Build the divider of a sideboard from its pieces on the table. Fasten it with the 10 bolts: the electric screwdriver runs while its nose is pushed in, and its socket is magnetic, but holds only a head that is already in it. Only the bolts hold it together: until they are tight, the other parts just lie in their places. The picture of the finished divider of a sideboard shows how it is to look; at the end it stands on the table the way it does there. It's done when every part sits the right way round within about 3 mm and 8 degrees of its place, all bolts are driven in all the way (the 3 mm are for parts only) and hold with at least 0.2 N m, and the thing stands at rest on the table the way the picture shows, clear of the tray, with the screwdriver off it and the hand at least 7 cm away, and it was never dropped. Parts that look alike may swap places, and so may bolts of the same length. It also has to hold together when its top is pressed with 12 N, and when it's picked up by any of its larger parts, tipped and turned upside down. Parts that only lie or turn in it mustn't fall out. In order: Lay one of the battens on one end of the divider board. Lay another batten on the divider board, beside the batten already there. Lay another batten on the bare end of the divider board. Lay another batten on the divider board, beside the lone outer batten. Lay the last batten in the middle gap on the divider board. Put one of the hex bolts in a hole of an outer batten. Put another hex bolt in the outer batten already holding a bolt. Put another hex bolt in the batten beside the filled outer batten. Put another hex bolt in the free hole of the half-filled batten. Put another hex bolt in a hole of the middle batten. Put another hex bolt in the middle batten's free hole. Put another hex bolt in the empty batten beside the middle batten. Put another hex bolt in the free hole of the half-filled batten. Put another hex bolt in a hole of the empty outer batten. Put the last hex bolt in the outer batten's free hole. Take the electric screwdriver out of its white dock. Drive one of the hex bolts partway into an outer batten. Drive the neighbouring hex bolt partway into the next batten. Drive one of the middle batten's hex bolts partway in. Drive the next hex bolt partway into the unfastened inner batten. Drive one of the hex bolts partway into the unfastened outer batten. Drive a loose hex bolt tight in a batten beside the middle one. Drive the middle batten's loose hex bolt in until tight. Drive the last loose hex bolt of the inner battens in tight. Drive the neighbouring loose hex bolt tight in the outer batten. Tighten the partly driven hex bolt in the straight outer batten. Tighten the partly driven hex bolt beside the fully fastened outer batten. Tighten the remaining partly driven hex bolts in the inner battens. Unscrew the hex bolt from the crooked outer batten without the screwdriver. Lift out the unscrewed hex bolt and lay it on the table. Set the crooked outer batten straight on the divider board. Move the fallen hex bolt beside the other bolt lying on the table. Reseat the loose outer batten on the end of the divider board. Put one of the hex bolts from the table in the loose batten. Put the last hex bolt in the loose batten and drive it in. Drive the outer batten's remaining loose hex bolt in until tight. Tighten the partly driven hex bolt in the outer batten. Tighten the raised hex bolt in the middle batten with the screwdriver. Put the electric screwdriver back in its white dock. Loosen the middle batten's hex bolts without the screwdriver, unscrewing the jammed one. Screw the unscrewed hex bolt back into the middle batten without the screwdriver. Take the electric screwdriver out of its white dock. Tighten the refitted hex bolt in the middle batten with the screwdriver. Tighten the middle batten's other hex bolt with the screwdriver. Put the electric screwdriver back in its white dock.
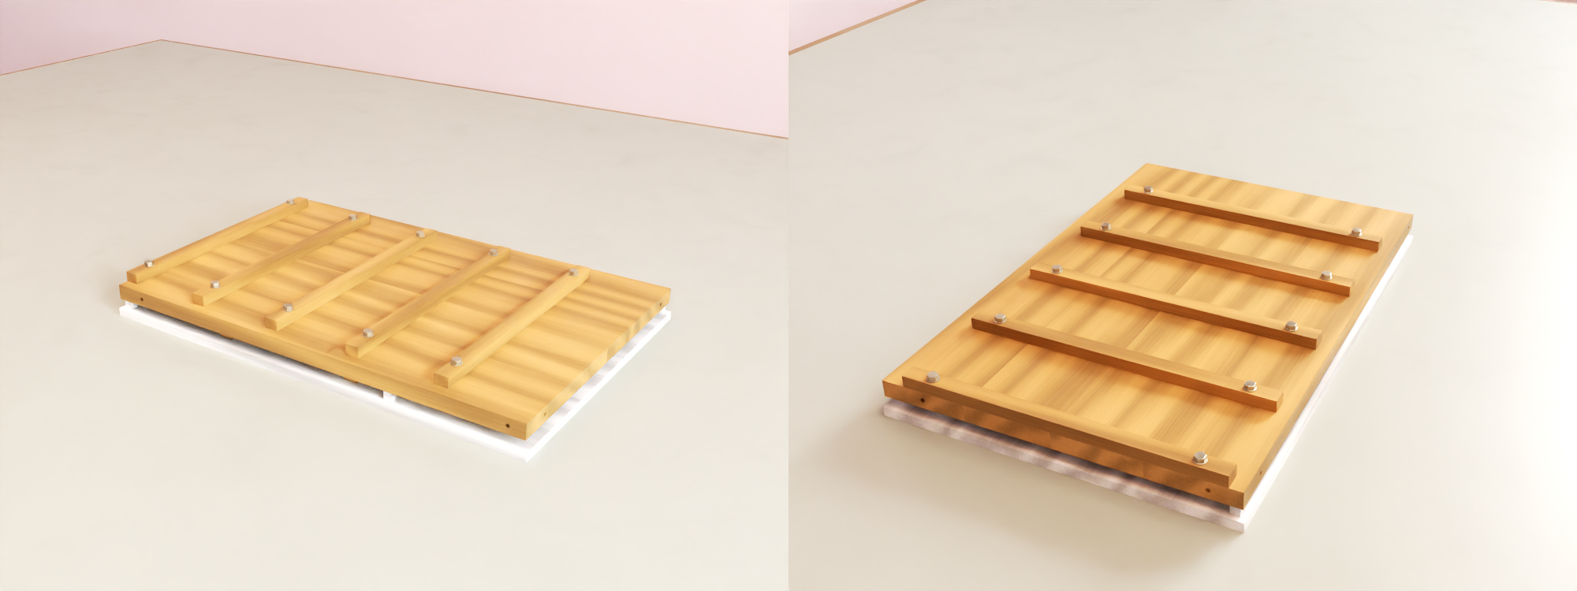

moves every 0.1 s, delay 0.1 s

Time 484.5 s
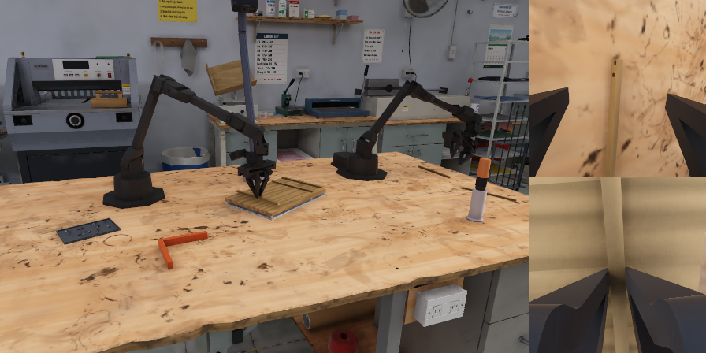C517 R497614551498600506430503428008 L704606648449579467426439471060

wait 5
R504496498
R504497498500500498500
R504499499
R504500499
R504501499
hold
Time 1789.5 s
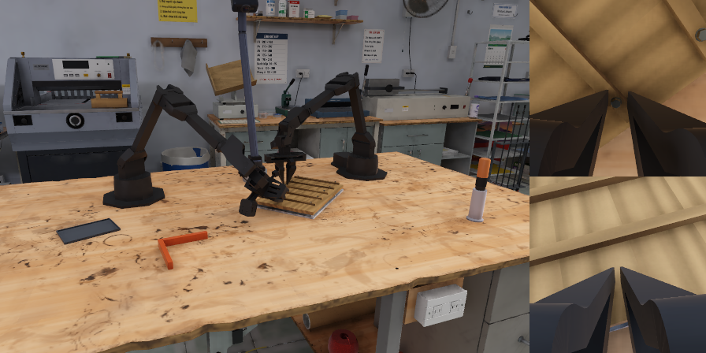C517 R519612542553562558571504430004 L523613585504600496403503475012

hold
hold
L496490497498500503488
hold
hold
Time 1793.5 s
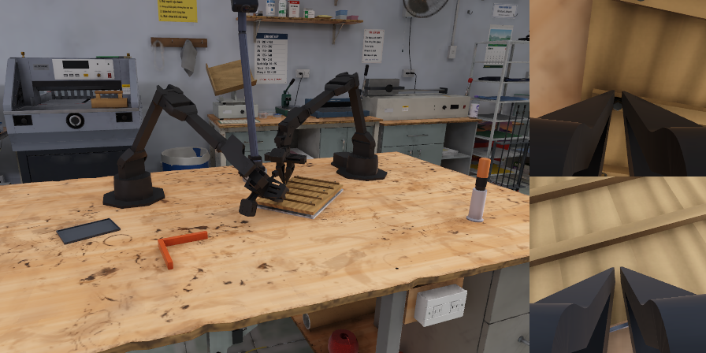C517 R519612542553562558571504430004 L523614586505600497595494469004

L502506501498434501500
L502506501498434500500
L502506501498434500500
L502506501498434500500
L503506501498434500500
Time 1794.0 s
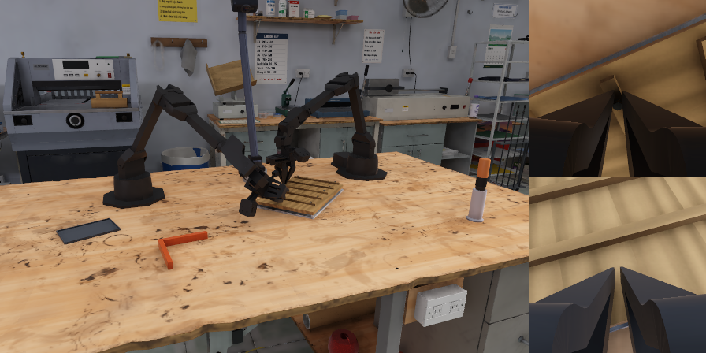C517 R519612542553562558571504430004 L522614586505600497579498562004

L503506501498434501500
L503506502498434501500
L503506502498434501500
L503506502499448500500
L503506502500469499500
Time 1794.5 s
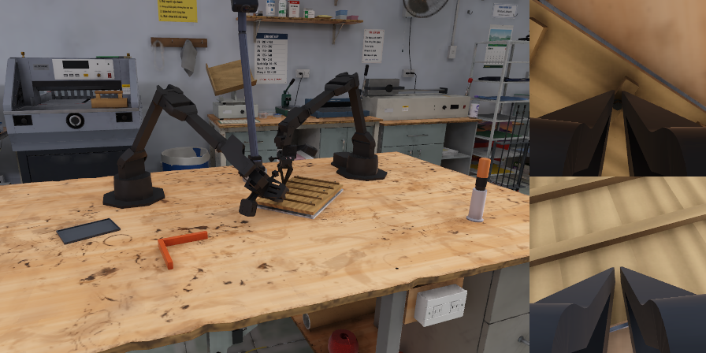C517 R519612542553562558571504430004 L522614586504600497493503600004

hold
L503506502501496499500
hold
hold
hold
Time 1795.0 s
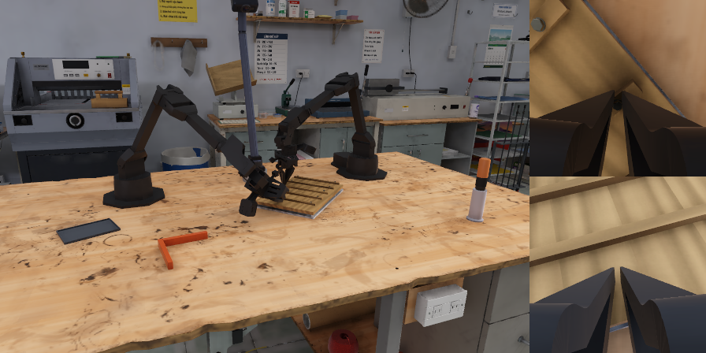C517 R519612542553562558571504430004 L522614586504600497475504597004

L503506502501500499515
L503506502501500499509
hold
hold
hold
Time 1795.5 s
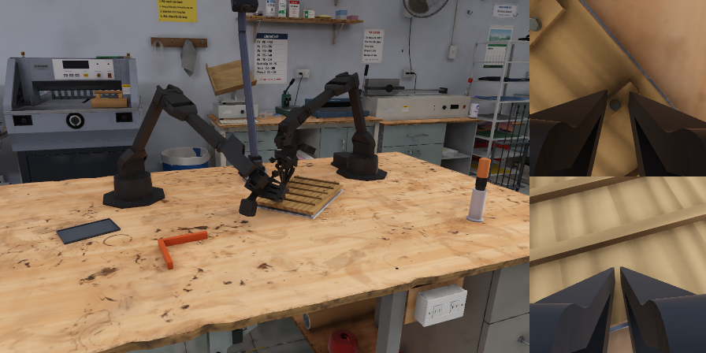C517 R519612542553562558571504430004 L522614586504600497476504597013

hold
hold
hold
hold
hold
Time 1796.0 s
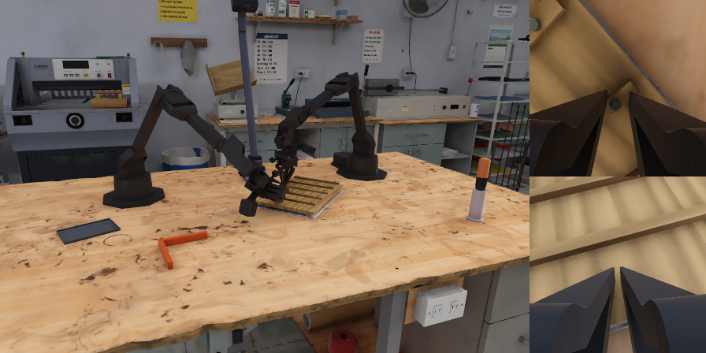C517 R519612542553562558571504430004 L522614586504600497476504597013

hold
hold
hold
hold
hold
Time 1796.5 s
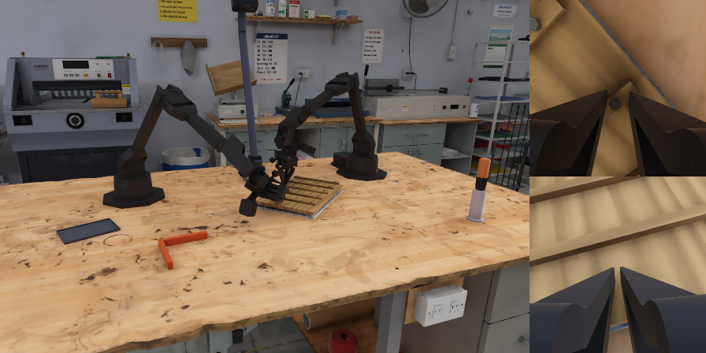C517 R519612542553562558571504430004 L522614586504600497476504597013

hold
hold
hold
hold
hold
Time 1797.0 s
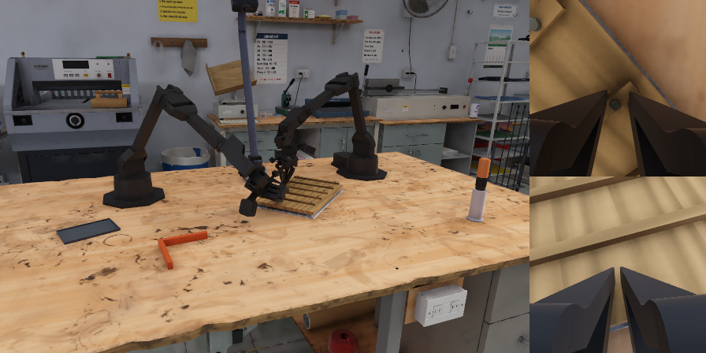C517 R519612542553562558571504430004 L522614586504600497476504597013

hold
hold
hold
hold
hold
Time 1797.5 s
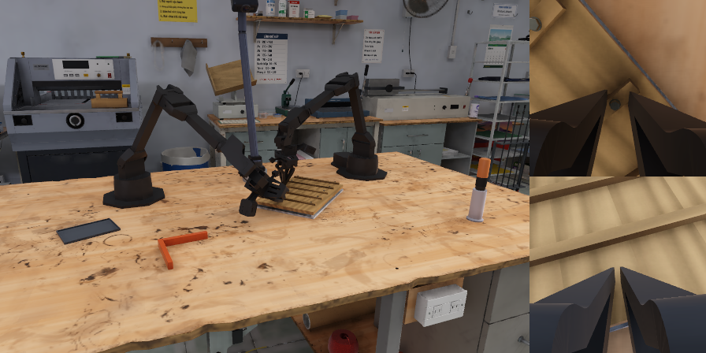C517 R519612542553562558571504430004 L522614586504600497476504597013

hold
hold
hold
hold
hold
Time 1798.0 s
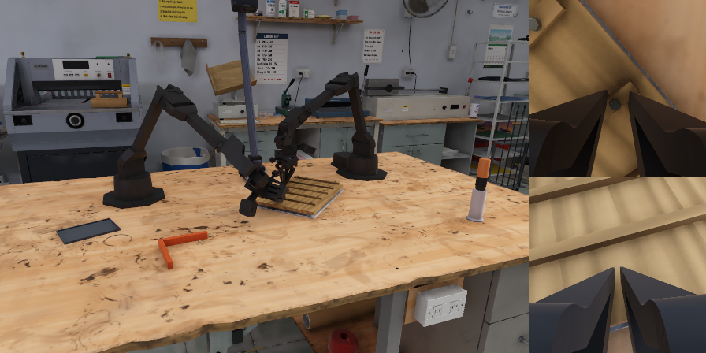C517 R519612542553562558571504430004 L522614586504600497476504597013

hold
hold
hold
hold
hold
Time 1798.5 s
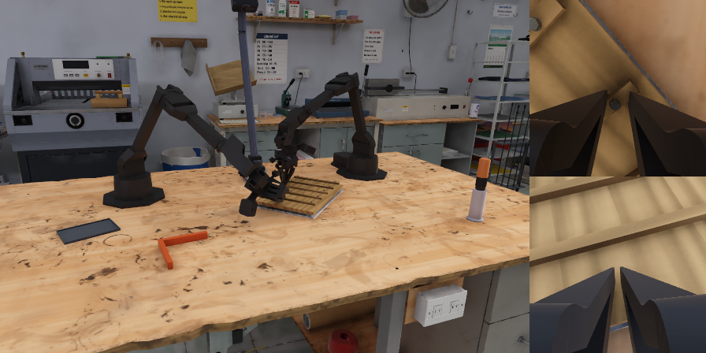C517 R519612542553562558571504430004 L522614586504600497476504597013

hold
hold
hold
hold
hold
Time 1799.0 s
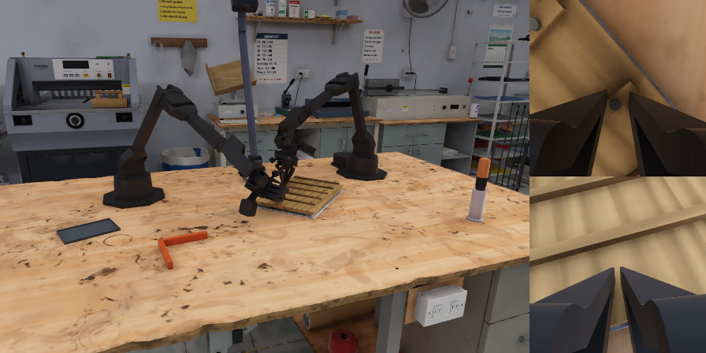C517 R519612542553562558571504430004 L522614586504600497476504597013

hold
hold
hold
hold
hold
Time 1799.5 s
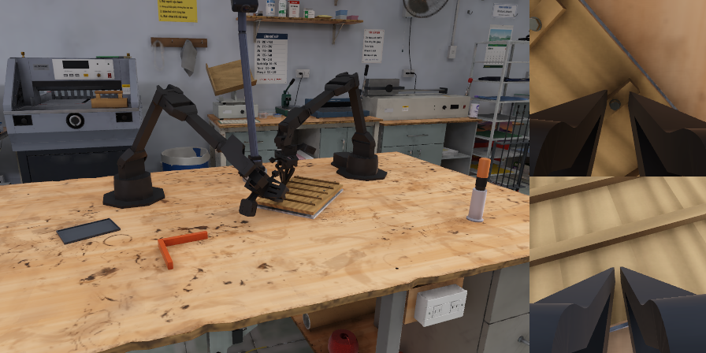C517 R519612542553562558571504430004 L522614586504600497476504597013

hold
hold
hold
hold
hold
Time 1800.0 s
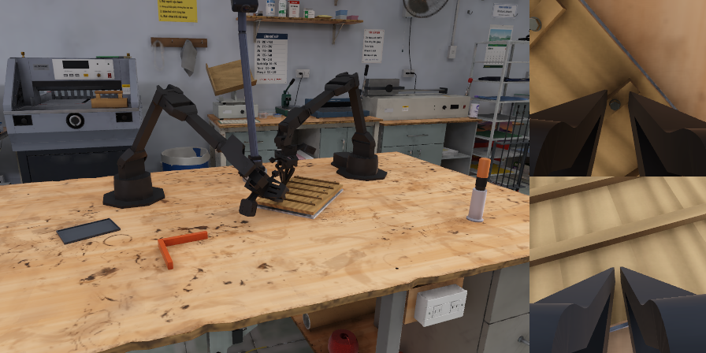C517 R519612542553562558571504430004 L522614586504600497476504597013

hold
hold
hold
hold
hold
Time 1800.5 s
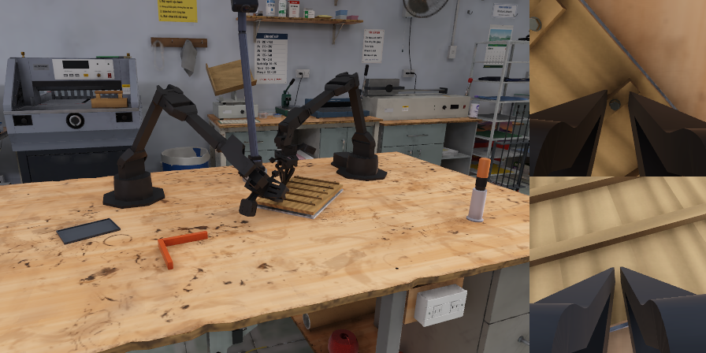C517 R519612542553562558571504430004 L522614586504600497476504597013

hold
hold
hold
L501499500500499500500
L497488498499499502500
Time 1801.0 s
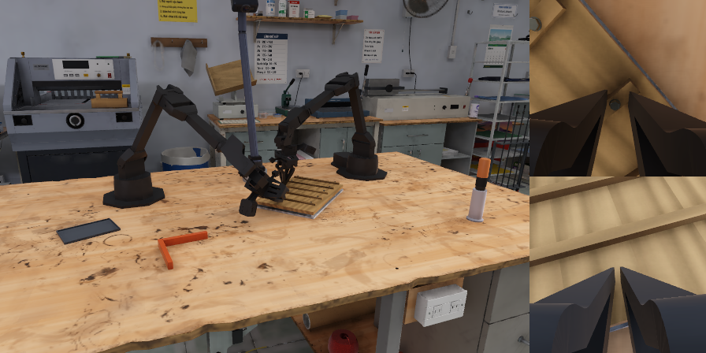C517 R519612542553562558571504430004 L522614586504600497476504597013

L495481497498500504500
L494477497
L494472495
L496467495497499504500
L503467492
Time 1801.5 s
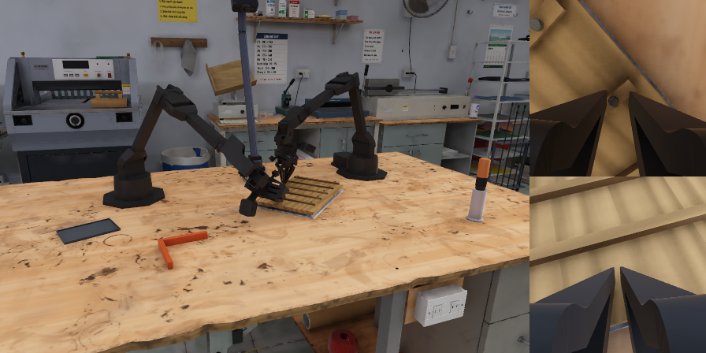C517 R519612542553562558571504430004 L522612586504600498476503597013

L513471489498498502500
L523476484498497502500
L531481479498495501500
L536485477498495502500
L537487477498494502500
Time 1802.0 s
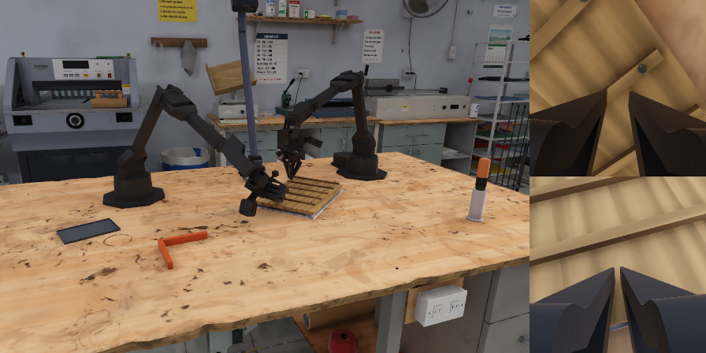C517 R519612542553562558571504430004 L530607582505600498472504596013

L538487477497494502500
L538487477497494502500
L538487477497494502500
L538488476497494502500
L536489477497494502500
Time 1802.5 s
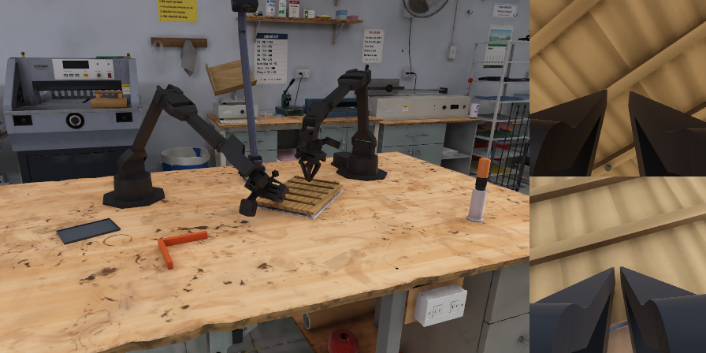C517 R519612542553562558571504430004 L545607573506600498465504593013

L531490480497495502500
L523495485497496502500
L514503491498498501500
L507506495499499501500
L502504498
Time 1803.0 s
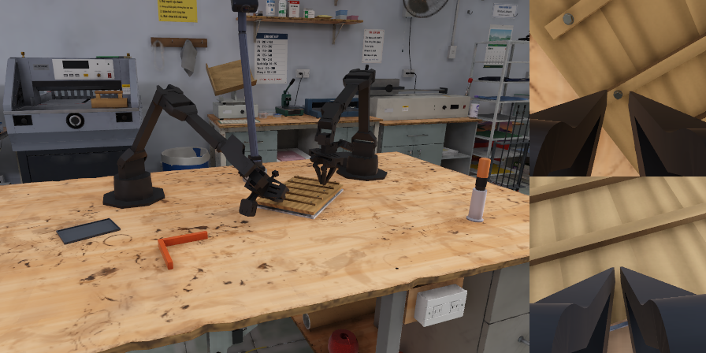C517 R519612542553562558571504430004 L556608568505600498459504591013

L501503499
hold
hold
hold
hold
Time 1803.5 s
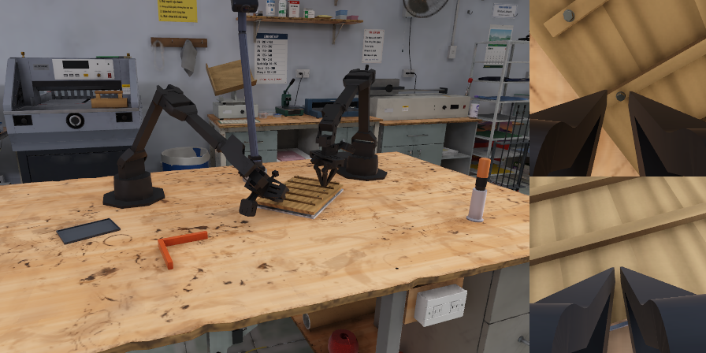C517 R519612542553562558571504430004 L556609568506600498459504591013

hold
hold
hold
hold
hold
